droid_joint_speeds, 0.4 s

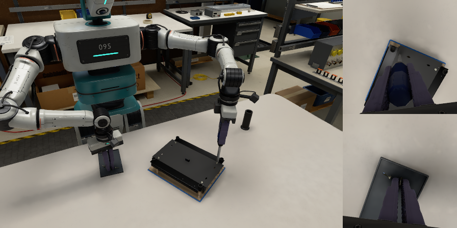R joints 69 29 -101 110 -116 77 80, 346 -84 15, 0 0 -100, 11 -99 0, 7. L joints 90 47 -90 76 -90 89 -91, 548 326 192, 0 0 -100, 86 -50 0, 29. Torso joints 391. Base. Camera 1091 -165 782, -74 37 -57, 43 90 2

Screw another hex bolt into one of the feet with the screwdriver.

[0.00, 0.00, 0.00, 0.00, -0.01, 0.00, 0.00, 0.93, -0.02, 0.00, -0.01, 0.00, -0.01, -0.02, 0.00, 1.00, 0.000, 0.000, 0.000, 0.000]
